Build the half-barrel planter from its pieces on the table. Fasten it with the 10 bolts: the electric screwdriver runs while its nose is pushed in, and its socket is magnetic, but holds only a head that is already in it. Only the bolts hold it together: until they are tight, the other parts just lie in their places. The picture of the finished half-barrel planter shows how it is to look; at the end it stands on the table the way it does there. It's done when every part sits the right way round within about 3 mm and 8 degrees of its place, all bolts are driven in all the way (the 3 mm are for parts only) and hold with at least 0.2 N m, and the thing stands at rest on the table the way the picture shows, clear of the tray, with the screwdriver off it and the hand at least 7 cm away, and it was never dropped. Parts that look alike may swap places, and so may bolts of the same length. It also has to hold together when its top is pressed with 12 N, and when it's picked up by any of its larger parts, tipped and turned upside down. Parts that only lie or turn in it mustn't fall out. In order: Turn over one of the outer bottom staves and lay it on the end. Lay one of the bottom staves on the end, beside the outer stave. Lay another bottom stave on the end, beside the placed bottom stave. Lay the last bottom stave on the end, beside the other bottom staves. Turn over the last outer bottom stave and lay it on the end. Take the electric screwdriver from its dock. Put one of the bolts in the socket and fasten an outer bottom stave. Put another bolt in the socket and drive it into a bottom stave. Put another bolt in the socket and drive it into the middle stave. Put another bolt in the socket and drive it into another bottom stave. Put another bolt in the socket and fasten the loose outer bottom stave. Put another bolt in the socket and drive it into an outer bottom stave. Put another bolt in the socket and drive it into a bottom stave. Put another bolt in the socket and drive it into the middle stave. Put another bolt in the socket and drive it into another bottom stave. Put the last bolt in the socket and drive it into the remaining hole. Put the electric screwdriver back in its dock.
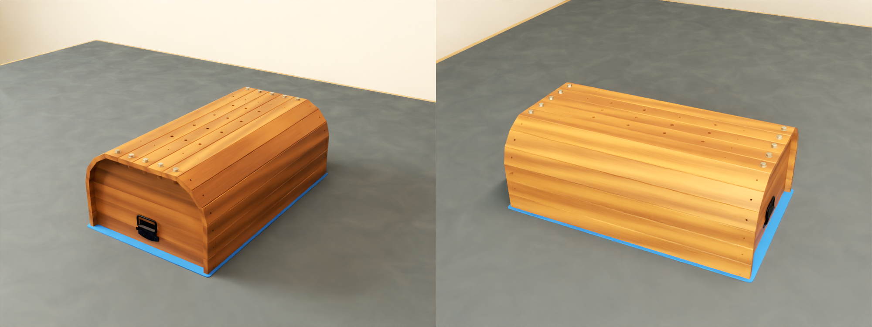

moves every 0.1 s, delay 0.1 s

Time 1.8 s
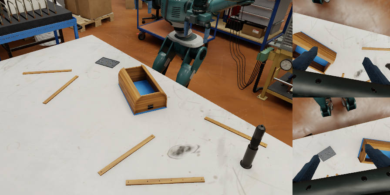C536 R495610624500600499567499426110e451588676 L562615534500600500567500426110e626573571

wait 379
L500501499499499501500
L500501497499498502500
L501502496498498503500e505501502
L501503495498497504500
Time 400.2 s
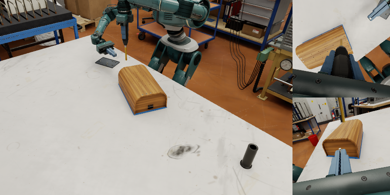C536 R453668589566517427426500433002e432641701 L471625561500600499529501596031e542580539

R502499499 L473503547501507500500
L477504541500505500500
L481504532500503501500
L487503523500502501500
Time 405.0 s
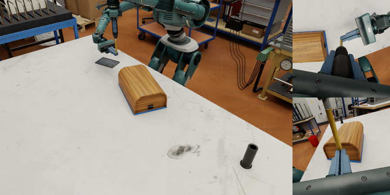C536 R456666588566517427426500433002e431639700 L456628588500600500492500600031e523578555

hold
L500500500500506499500
L500499500500535500500
L501500500501544500500
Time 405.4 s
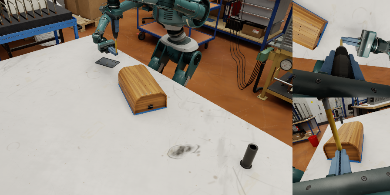C536 R456666588566517427426500433001e431639700 L456628588500600499440500580031e523575555

L501500500501535500500
L500500500500518499500
hold
hold
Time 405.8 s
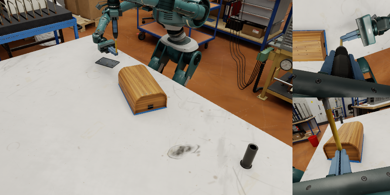C536 R456665588566517427426500433001e431639700 L456628588500600499490500599031e523578554

hold
hold
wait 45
R500500500500500500515
R500500500500500500511
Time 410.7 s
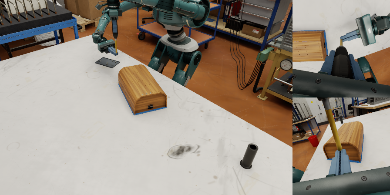C536 R456665588566517427426500433001e431639700 L456628588500600499490501599031e523578555

hold
hold
hold
R500500501
R498501503
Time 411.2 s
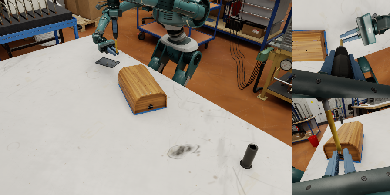C536 R456665588566517427426500433012e431639700 L456628588501600499490501599031e523578555

R496501505
R493501508500500500497 L502499498
R491501511500500500505 L504499494
R490501512501500499500 L508499488
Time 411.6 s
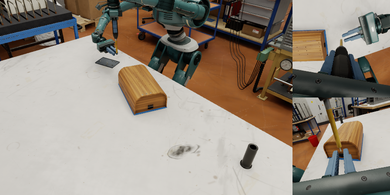C536 R454666590566517427425500433008e431639702 L456628587501600499490501599031e523578554

R490502512505501498500 L512499482
R491503512510502496500 L518499473
R492503511516504494500 L525500463
R492505511523507491500 L529500456
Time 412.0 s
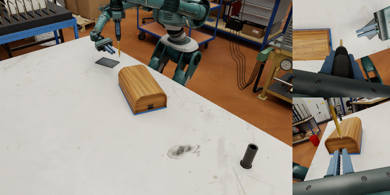C536 R450667595565520427425507435007e431636705 L461628580500600499490501599031e529578549

R491506511531510488500 L529498456
R491508511536513487500 L529497457e537501479
R491509512537515487500 L530498455
R492510512536518487500 L531499454
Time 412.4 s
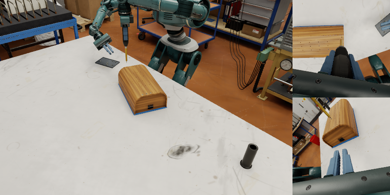C536 R446670600559543432421547461007e428627708 L474628560500600500490500599031e544580538

R492510512536521488500 L530499454
R492511512536524488500e494472495 L529499455
R492512512536527489500 L530499454
R493513511534529491500 L530499455
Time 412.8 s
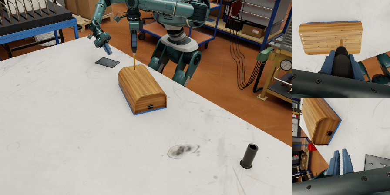C536 R443674605550566443428568516007e425616707 L487628540501600500490500599031e559582531

R494513511532529493500 L529499457
R493512511530530495500 L528499457
R493513512529533496500 L529500455
R493513511527535498500 L529502455
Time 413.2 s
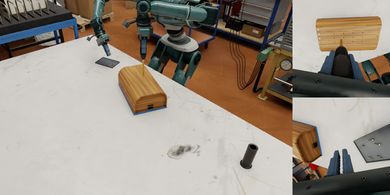C536 R440679609536584459454554570007e423607703 L499628522501600500490500599031e571585528

R494512510525536500500e498480478 L527505458
R494512509524537502500 L523508465e516505500
R494513510522538503500e499487474 L518510471
R494513509520538505500e499498477 L512509479
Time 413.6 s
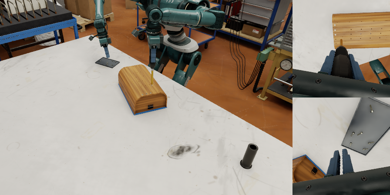C536 R437685613519596477499523597007e423599694 L510631505501600500490500599031e579589528

R496515509518536506500 L508511488
R496513506514530507500 L503508495
R497512505510523506500 L502504499
R498513504506515504500e500511490 L501502501
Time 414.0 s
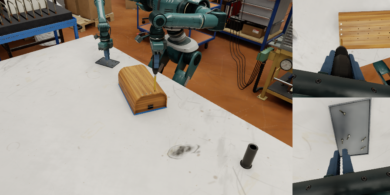C536 R435691617504600495543503590007e422598684 L513635500501600500490501599031e582590527

R499514502503508502500 Le502498500
R499515501e499514498
R500512500500501500500 L499498500500500501500
R500511501
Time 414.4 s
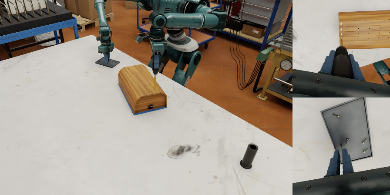C536 R435696617501600499552500585007e422601681 L513636501501600499490501599031e582590527

R500506500
R500504500
hold
hold
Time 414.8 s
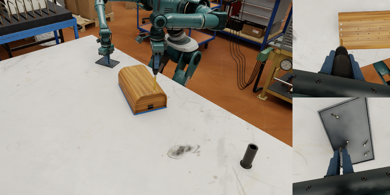C536 R435699617501600499553500585007e422604681 L513636501500600500490500599031e582590527

hold
hold
hold
hold
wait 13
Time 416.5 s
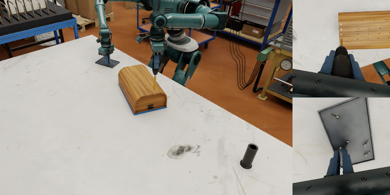C536 R435699617501600499553500585007e422604681 L513636501500600500490500599031e582590527

hold
hold
hold
hold
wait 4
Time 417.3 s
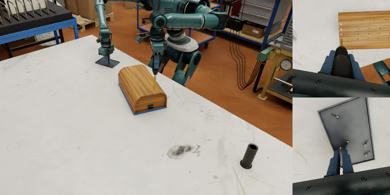C536 R435699617501600499553500585007e422604681 L513636501500600500490500599031e582590527

hold
hold
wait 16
L501500501
L501500502
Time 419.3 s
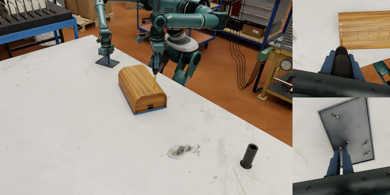C536 R435699617501600499553500585007e422604681 L513636501500600500490500599031e582590527

L501501502
hold
L500501500
L500501500
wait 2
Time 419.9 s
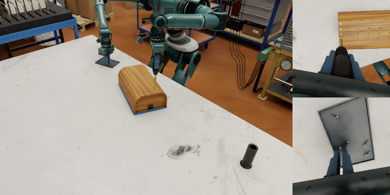C536 R435699617501600499553500585007e422604681 L513636501500600500490500599031e583590527

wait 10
L500500500
L500498500
L500497500
L500496500
L499497500
L499499500
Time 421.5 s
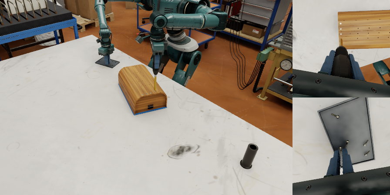C536 R435699617501600499553500585007e422604681 L513636501500600500490500599031e583590527

L499501500
L500501500
L500501501
L500501501
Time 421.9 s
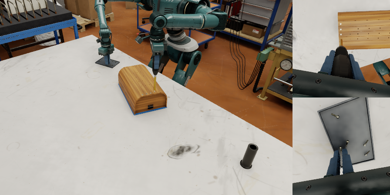C536 R435699617501600499553500585007e422604681 L513636501500600500490500599031e583590527

hold
hold
L500499500
hold
hold
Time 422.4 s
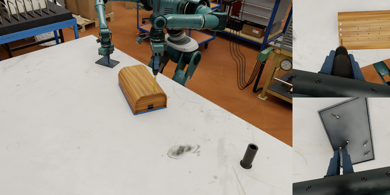C536 R435699617501600499553500585007e422604681 L513637501500600500490500599031e583590527

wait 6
L500500500
L500501500
L501502500
L501502500
L501502500
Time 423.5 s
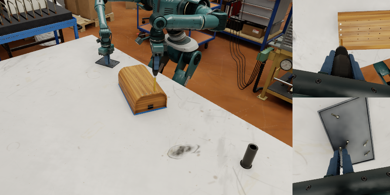C536 R435699617501600499553500585007e422604681 L513638501500600500490500599031e583591527

L500502500
hold
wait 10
L500500500
L500498501
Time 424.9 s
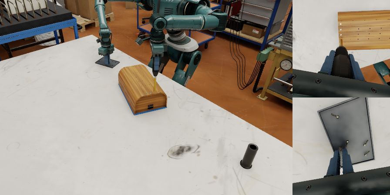C536 R435699617501600499553500585007e422604681 L513638501500600499490501599031e583591527

hold
L500499500
L500500500
hold
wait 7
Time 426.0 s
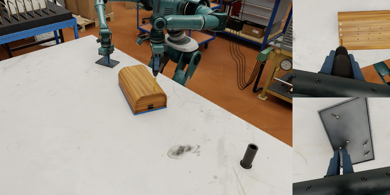C536 R435699617501600499553500585007e422604681 L513638501500600499490501599031e583591527

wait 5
L500498500
hold
L500497500
L500498500
L500500500
hold
L500501500
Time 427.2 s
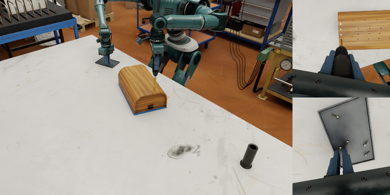C536 R435699617501600499553500585007e422604681 L513638501500600500490500599031e583591527

hold
L500500500
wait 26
R501501500500501500500 L500501500
R501502501500503500500 L500503500
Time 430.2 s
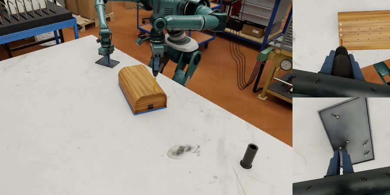C536 R435699617501600499553500585007e422604681 L513638501500600499490500599031e583591527

R500503501500504500500 L499504500
R500504500500504500500 L499505500
R500505499 L499505500
R500505499 L500505500
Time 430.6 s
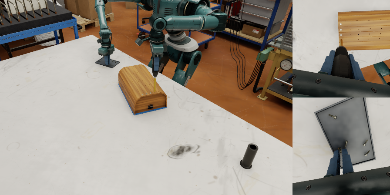C536 R435700618501600499557500582007e422605680 L513639501500600499490501599031e582591527

hold
R500502500
R500501500500500500497
hold
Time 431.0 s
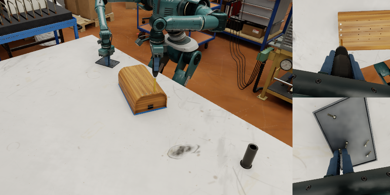C536 R435702618501600499557500582007e422606680 L513639501500600499490501599031e583591527

hold
hold
hold
R499500499500500500497 L500504500
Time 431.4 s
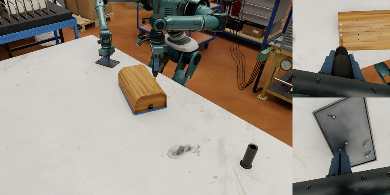C536 R435702618501600499557500582002e422606680 L513639501500600499490501599031e583591527

hold
hold
R500500500500500500505
hold
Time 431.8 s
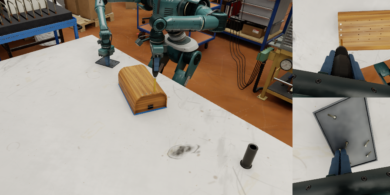C536 R435702617501600499557500582001e422606680 L513639501500600499490501599031e583591527

hold
hold
L500504499
hold
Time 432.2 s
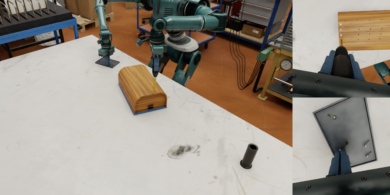C536 R435702618501600499557500582002e422606680 L513639501500600499490501599031e583591527

hold
hold
hold
R500498500 L500504500
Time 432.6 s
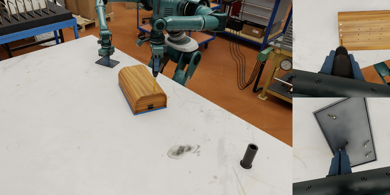C536 R435701618501600499557500582002e422606680 L513639501500600500490500599031e583592527

R500495500
R500494500 L500504499
R500495499
hold
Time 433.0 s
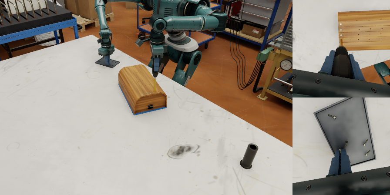C536 R435700618501600499557500582002e422605681 L513639501500600499490501599031e583592527

hold
L500504500
hold
hold
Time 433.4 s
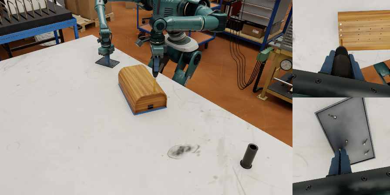C536 R435699618501600499557500582002e422605681 L513640501500600500490500599031e583592527

hold
L500504500
hold
hold
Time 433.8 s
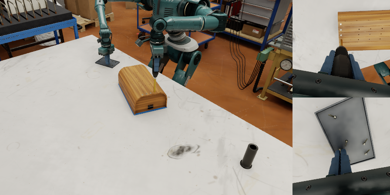C536 R435699618501600499557500582002e422605681 L513640501500600499490501599031e583592527

hold
hold
hold
hold
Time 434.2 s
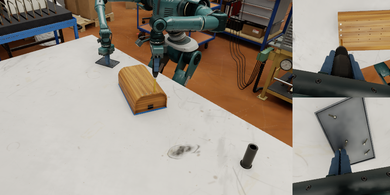C536 R435699618501600499557500582002e422605681 L513640501500600499490501599031e583592527

L500504500
hold
hold
L500504500
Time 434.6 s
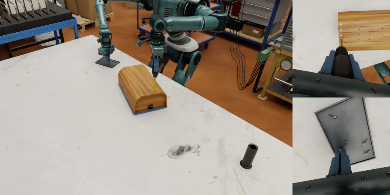C536 R435699618501600499557500582002e422605681 L513640501500600499490501599031e583592527

hold
hold
hold
L500504500
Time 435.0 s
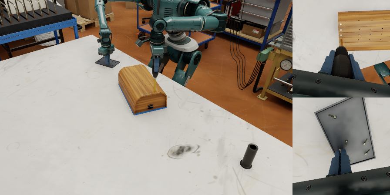C536 R435699618501600499557500582002e422605681 L513640501500600499489501599031e583592527

hold
L500501500
L500499500
L500499500
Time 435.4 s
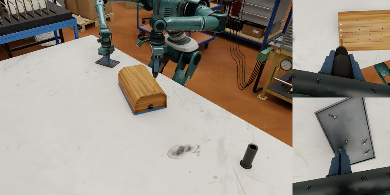C536 R435699618501600499557500582002e422605681 L513640501500600499490501599031e583592527

hold
hold
hold
hold
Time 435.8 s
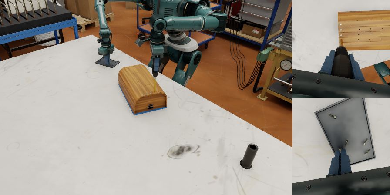C536 R435699617501600499557500582002e422605681 L513639501500600499490501599031e583592527

hold
hold
hold
hold
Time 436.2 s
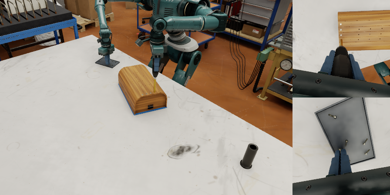C536 R435699617501600499557500582002e422605681 L513639501500600499490501599031e583592527

hold
hold
hold
hold
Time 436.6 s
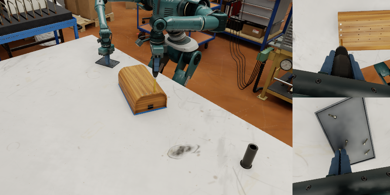C536 R435699617501600499557500582002e422605681 L513639501500600499490501599031e583592527

hold
R500499500
R500498500 L500500500
R500496500500499500500 L500499500
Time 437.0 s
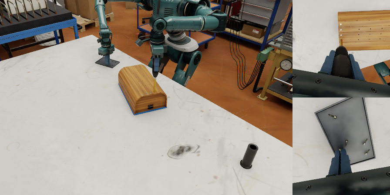C536 R435699617501600499557500582002e422605681 L513639501500600499490501599031e583592527

R500493500
R501490498498495499500 L501497501
R503487497495489497500 L501496501
R504486495492481495500 L500493502
